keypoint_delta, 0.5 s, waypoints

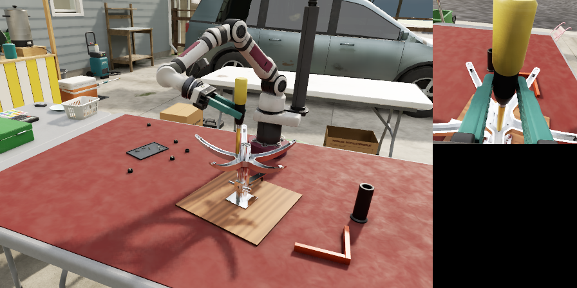R 73 268 833, 88 34 -34, -36 0 -93, 29. Camera 557, 1 40 92, 100 -3 0

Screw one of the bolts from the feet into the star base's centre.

R503503498490499473511499528
